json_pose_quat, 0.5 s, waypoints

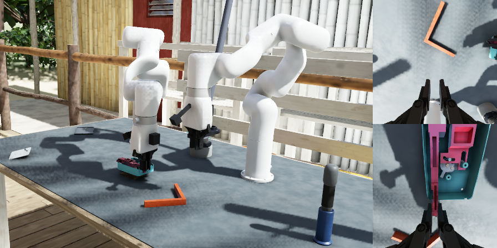R 418 79 77, -1 -1 -100, -100 -3 1, 9. L 369 271 190, 0 0 -100, -14 -99 0, 17. Camera 1287 1016 518, -74 -64 -22, -66 75 4
{"right": {"position": [0.418, 0.079, 0.077], "rotation": [0.009, 0.716, -0.698, 0.001], "gripper": 0.009}, "left": {"position": [0.369, 0.271, 0.190], "rotation": [0.001, 0.998, -0.068, -0.002], "gripper": 0.017}}

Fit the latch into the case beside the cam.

{"right": {"position": [0.419, 0.079, 0.071], "rotation": [0.005, 0.714, -0.700, -0.002], "gripper": 0.000}}
